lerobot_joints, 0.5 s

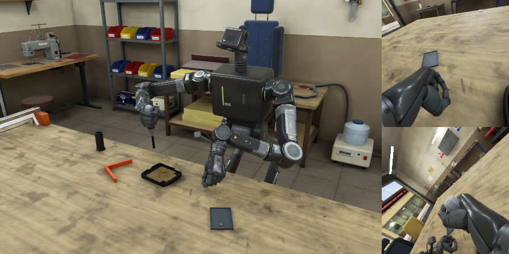R joints 73 65 -65 111 139 -8 31, 549 -134 268, 5 100 0, 100 -5 0, 0, tips 36 65 102, 20 37 69, 5 35 69, -9 31 66, -21 29 64. L joints 57 23 -55 105 14 -96 102, 577 84 21, 25 -32 -91, -76 -65 3, 0, tips 18 -39 106, 19 -52 108, 7 -45 63, -10 -43 56, -22 -42 51. Torso joints 183. Base. Camera 1522 623 734, -78 -49 -39, -53 85 -2
{"right_j1.pos": 73.1, "right_j2.pos": 65.2, "right_j3.pos": -65.1, "right_j4.pos": 110.7, "right_j5.pos": 139.2, "right_j6.pos": -8.5, "right_j7.pos": 31.4, "right_grip.pos": 0, "right_thumb_x.pos": 35.6, "right_thumb_y.pos": 65.3, "right_thumb_z.pos": 101.9, "right_index_x.pos": 19.9, "right_index_y.pos": 36.9, "right_index_z.pos": 69.3, "right_middle_x.pos": 5.5, "right_middle_y.pos": 35.2, "right_middle_z.pos": 69.3, "right_ring_x.pos": -8.9, "right_ring_y.pos": 30.6, "right_ring_z.pos": 65.8, "right_little_x.pos": -20.8, "right_little_y.pos": 29.1, "right_little_z.pos": 64.4, "left_j1.pos": 57.2, "left_j2.pos": 22.9, "left_j3.pos": -54.5, "left_j4.pos": 104.6, "left_j5.pos": 14.3, "left_j6.pos": -95.8, "left_j7.pos": 101.6, "left_grip.pos": 0, "left_thumb_x.pos": 17.7, "left_thumb_y.pos": -39.2, "left_thumb_z.pos": 106.1, "left_index_x.pos": 19.1, "left_index_y.pos": -51.8, "left_index_z.pos": 107.8, "left_middle_x.pos": 6.8, "left_middle_y.pos": -45.5, "left_middle_z.pos": 62.5, "left_ring_x.pos": -10.1, "left_ring_y.pos": -42.7, "left_ring_z.pos": 56.1, "left_little_x.pos": -22.2, "left_little_y.pos": -42.2, "left_little_z.pos": 51.0, "t1.pos": 183.5, "forward.pos": 0.0, "left.pos": 0.0, "turn_left.pos": 0.0}

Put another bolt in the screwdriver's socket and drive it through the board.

{"right_j1.pos": 81.3, "right_j2.pos": 63.8, "right_j3.pos": -75.2, "right_j4.pos": 111.1, "right_j5.pos": 137.6, "right_j6.pos": -2.5, "right_j7.pos": 37.0, "right_grip.pos": 0, "right_thumb_x.pos": 33.8, "right_thumb_y.pos": 69.6, "right_thumb_z.pos": 99.5, "right_index_x.pos": 21.1, "right_index_y.pos": 45.9, "right_index_z.pos": 55.4, "right_middle_x.pos": 5.3, "right_middle_y.pos": 43.1, "right_middle_z.pos": 58.2, "right_ring_x.pos": -10.3, "right_ring_y.pos": 42.5, "right_ring_z.pos": 51.0, "right_little_x.pos": -22.3, "right_little_y.pos": 40.8, "right_little_z.pos": 46.9, "left_j1.pos": 55.0, "left_j2.pos": 27.0, "left_j3.pos": -51.1, "left_j4.pos": 108.0, "left_j5.pos": 17.7, "left_j6.pos": -89.1, "left_j7.pos": 99.9, "left_grip.pos": 0, "left_thumb_x.pos": 18.4, "left_thumb_y.pos": -44.2, "left_thumb_z.pos": 103.4, "left_index_x.pos": 20.5, "left_index_y.pos": -46.1, "left_index_z.pos": 104.1, "left_middle_x.pos": 6.8, "left_middle_y.pos": -45.1, "left_middle_z.pos": 62.8, "left_ring_x.pos": -10.2, "left_ring_y.pos": -42.9, "left_ring_z.pos": 55.9, "left_little_x.pos": -21.9, "left_little_y.pos": -42.2, "left_little_z.pos": 50.9, "t1.pos": 183.6, "forward.pos": 0.1, "left.pos": 0.0, "turn_left.pos": 0.0}
